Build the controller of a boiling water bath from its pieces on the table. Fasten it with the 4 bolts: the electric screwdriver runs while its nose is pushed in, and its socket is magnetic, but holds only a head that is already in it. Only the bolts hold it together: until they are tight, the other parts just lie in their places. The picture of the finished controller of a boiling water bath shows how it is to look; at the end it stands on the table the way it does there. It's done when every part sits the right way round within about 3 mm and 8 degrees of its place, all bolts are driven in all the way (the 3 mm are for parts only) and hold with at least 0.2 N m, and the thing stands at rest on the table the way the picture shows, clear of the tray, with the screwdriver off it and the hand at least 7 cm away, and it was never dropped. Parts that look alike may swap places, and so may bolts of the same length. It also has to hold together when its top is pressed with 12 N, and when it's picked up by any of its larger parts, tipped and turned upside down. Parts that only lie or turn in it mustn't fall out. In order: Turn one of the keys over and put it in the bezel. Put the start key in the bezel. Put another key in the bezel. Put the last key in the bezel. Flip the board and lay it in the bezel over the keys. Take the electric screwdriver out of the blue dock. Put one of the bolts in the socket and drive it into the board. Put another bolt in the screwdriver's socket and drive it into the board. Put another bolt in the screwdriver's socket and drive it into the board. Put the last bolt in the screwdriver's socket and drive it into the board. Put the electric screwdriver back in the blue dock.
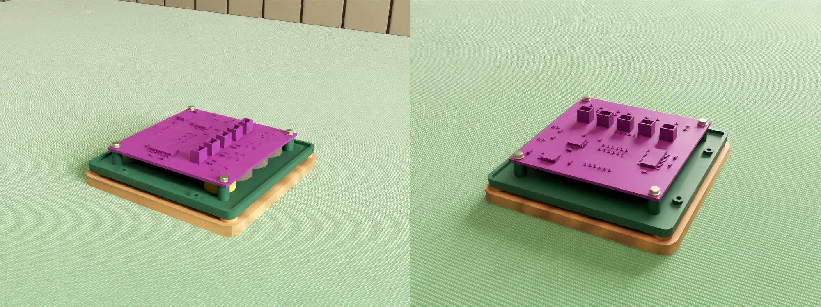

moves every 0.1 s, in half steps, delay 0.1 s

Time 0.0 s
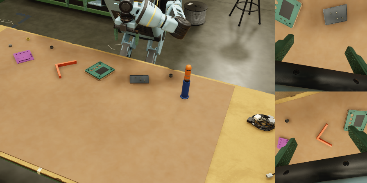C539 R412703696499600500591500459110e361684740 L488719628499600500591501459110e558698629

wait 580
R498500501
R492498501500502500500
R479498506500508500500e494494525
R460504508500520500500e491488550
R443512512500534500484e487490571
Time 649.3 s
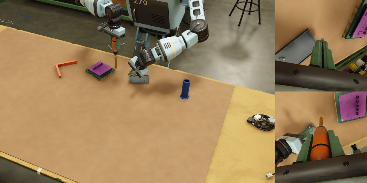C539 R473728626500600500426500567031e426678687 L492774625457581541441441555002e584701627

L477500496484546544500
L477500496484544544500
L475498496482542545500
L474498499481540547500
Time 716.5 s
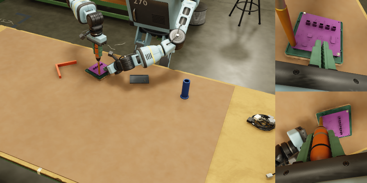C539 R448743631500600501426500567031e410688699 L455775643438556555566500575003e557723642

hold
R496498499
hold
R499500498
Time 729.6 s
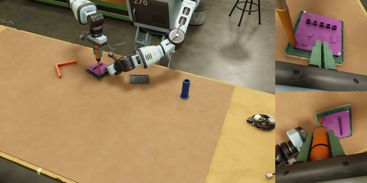C539 R448744631500600501426500567031e410688699 L455776643437555555566500575003e556724643

R497514499
hold
hold
R498512501
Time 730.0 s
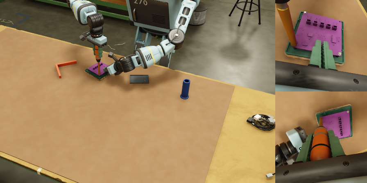C539 R448745631500600501426500567031e411689699 L454776643437555555566501575003e556724643

hold
hold
R499512498
hold
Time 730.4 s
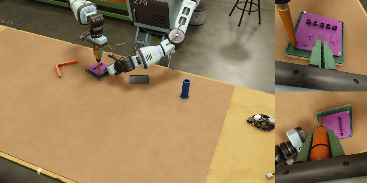C539 R448745631500600500426500567031e410689699 L454776643437555555566501575003e556724643

hold
R498512501
hold
hold
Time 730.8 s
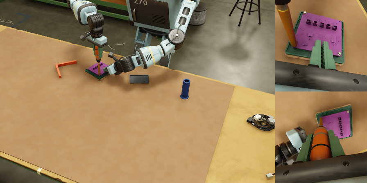C539 R448745631500600500426500567031e411689699 L454776643437555555566501575003e556724643

R499512498
hold
hold
R497514499
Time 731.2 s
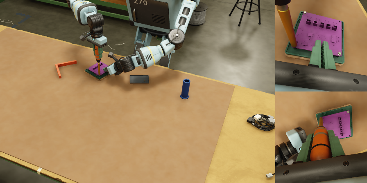C539 R448745631500600501426500567031e411689699 L454776643437555555566501575003e556724643

hold
hold
hold
hold
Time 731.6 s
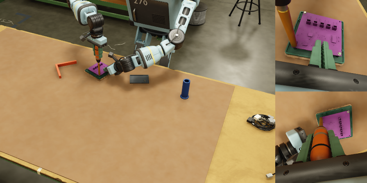C539 R448745631500600501426500567031e411689699 L454776643437555555566501575003e556724643

hold
hold
hold
hold
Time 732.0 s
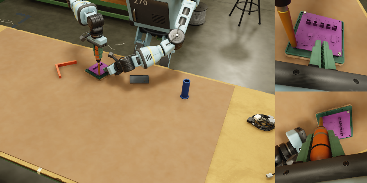C539 R448746631500600501426500567031e411689699 L454776643437555555566501575003e556724643

hold
hold
R500512500
hold
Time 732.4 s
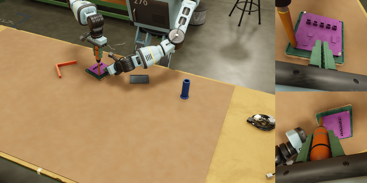C539 R448746631500600501426500567031e411689699 L454776643437555555566501575003e556724643

R497512499500502500500
hold
hold
hold
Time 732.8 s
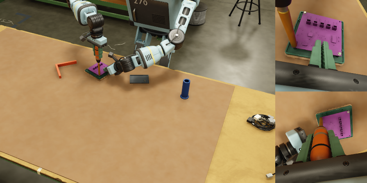C539 R448746631500600501426500568031e411689699 L454776643437555555566501575003e556724643

hold
hold
hold
hold
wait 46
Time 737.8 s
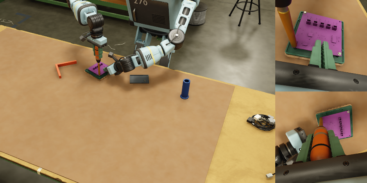C539 R448746631500600501426500568031e411689699 L454776643437555555566501575003e556724643

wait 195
R498510501
R498506501
R498500501
R498496501
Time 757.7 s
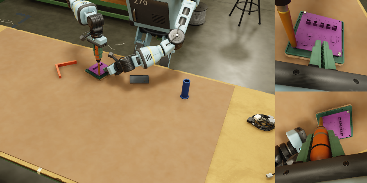C539 R448745631500600500426500568031e411689699 L454776643437555555566501575003e556724643

R498494501
R500488500
R500478500
R502468499 L503508501
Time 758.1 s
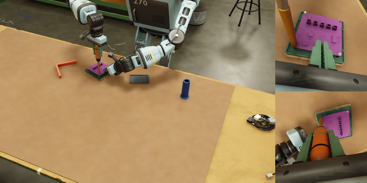C539 R448743631500600500426500568031e410688699 L454776643437555555566500575003e556724643

R508464497 L503500501
R514460497 L504490499
R522460496 L507476495
R530462495 L518470491494502496500
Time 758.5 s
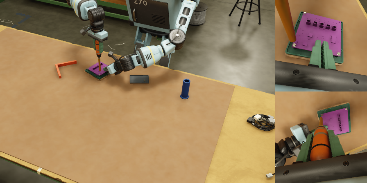C539 R450735631500600500426500568031e411685698 L455775643438556555566500575003e557724642

R535468491 L537472484484502491500
R539472490 L553478476471504485504
R543474489 L569484473458508479500
R547478489 L579490471452510473505
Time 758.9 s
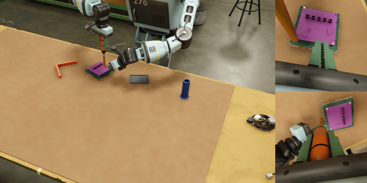C539 R458728629500600500426500568031e415681694 L464769639444569546568506573004e566717636

R550482490 L583496470450512469500
R548488491 L583502470450514469500e528426473
R542492491499498498500 L581504471452514468500
R531496493 L581504472452514467500
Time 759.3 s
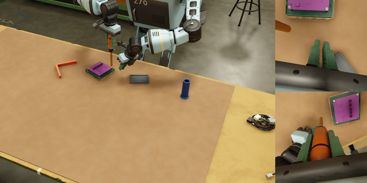C539 R468725627500600501426500568031e422679689 L481768632465591520577516562008e575702628

R519500495 L582510474453514464500
R509502497 L582512474455514463500
L582516474456514461500
L577522478456514461500
